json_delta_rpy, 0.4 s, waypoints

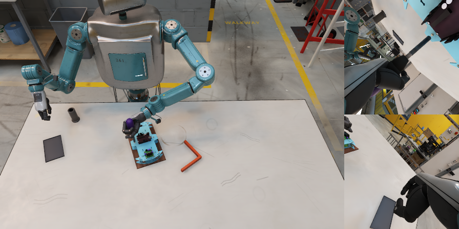R 460 -360 222, 0 0 -100, 98 17 0, 4, tips 18 33 106, 18 61 107, 6 43 74. L 565 23 178, 97 -20 -14, 22 97 13, 0, tips 36 -62 103, 20 -35 71, 6 -34 70. Base. Camera 1229 234 1148, -64 0 -77, 1 100 -1

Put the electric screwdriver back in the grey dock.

{"right": {"position": {"x": -0.2, "y": 0.0, "z": 0.1}, "thumb": {"thumb_x": 0.1, "thumb_y": 0.1, "thumb_z": 0.0}, "index": {"index_x": 0.0, "index_y": -0.1, "index_z": -0.1}, "middle": {"middle_x": 0.0, "middle_y": 0.1, "middle_z": 0.2}}, "left": {"position": {"x": 0.0, "y": 0.0, "z": 8.9}, "rotation": {"roll": 0.1, "pitch": 0.3, "yaw": -0.1}, "thumb": {"thumb_x": -1.4, "thumb_y": -2.8, "thumb_z": -1.5}, "index": {"index_x": 2.0, "index_y": -11.1, "index_z": -16.9}, "middle": {"middle_x": -0.2, "middle_y": -9.9, "middle_z": -13.1}}}
